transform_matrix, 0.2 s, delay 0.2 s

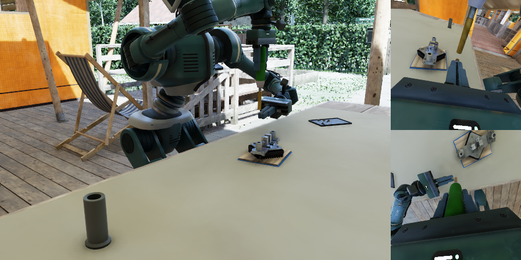R 351 43 266, 1 0 -100, 0 -100 0, 32. L 353 67 94, 3 -98 -20, -100 -4 2, 3. Base. Camera 1005 -1003 379, -65 71 -26, 74 67 -1
right matrix: 1.000 0.000 0.015 0.351 0.000 -1.000 -0.002 0.043 0.015 0.002 -1.000 0.266; gripper: 0.032
left matrix: 0.028 -0.999 0.033 0.353 -0.196 -0.038 -0.980 0.067 0.980 0.021 -0.196 0.094; gripper: 0.003
base: 0.000 0.000 0.000

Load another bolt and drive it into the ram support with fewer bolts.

right matrix: 1.000 0.000 0.015 0.351 0.001 -1.000 -0.002 0.043 0.015 0.002 -1.000 0.267; gripper: 0.000
left matrix: 0.013 -0.999 0.035 0.352 -0.186 -0.036 -0.982 0.064 0.982 0.006 -0.186 0.094; gripper: 0.000
